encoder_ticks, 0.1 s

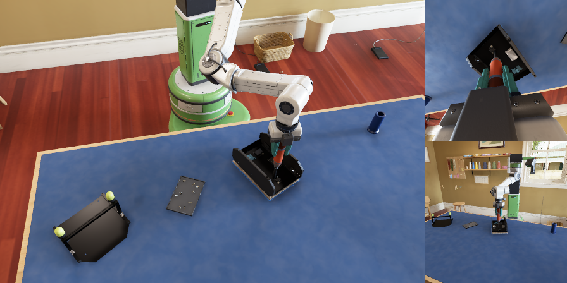R joints 48 62 -71 88 60 -106 51, 904 -147 932, 0 0 -100, -36 -93 0, 30. Torso joints 444. Base. Camera 1461 -676 1819, -59 29 -75, 45 90 0
2598,2756,1245,3049,2732,840,2632,30,444,0,0,2048

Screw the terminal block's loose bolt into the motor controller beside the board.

2603,2765,1234,3055,2745,845,2640,0,443,0,0,2048
